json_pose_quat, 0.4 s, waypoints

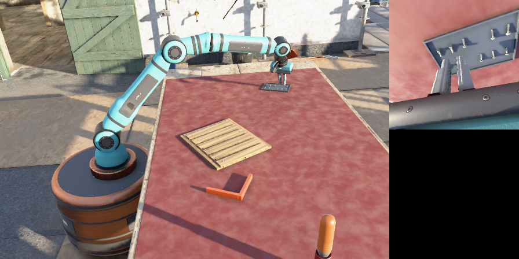R 1036 181 42, 12 19 -97, -88 48 -1, 12. Base. Camera 611 -1668 832, -4 87 -49, 100 0 -8
{"arm": {"position": [1.036, 0.181, 0.042], "rotation": [0.101, -0.507, 0.854, 0.054], "gripper": 0.012}, "base": [0.000, 0.000, 0.000]}

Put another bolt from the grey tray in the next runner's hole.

{"arm": {"position": [1.029, 0.169, 0.032], "rotation": [0.312, -0.487, 0.795, 0.183]}}
